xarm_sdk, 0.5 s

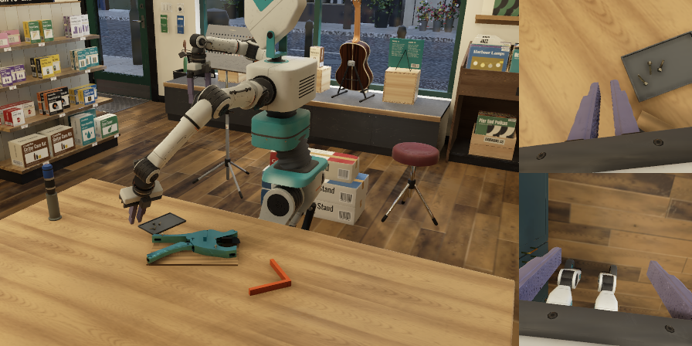R 485 -64 316, 0 0 -100, -1 -100 0, 128. L 273 685 77, 46 -25 -85, -47 -88 0, 16. Base. Camera -783 1871 868, 41 -83 -37, -89 -45 1
right.set_servo_cartesian([485.3, -63.9, 315.5, -179.9, 0.1, -0.4])
right.set_gripper_position(850)
left.set_servo_cartesian([273.4, 685.3, 76.8, 179.9, -31.4, -27.9])
left.set_gripper_position(108)
base.move(0.0, 0.0, 0.0)

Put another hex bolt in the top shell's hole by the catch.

right.set_servo_cartesian([485.3, -63.7, 315.9, -179.9, 0.1, -0.4])
left.set_servo_cartesian([257.6, 623.5, 75.9, 180.5, -45.5, -2.4])
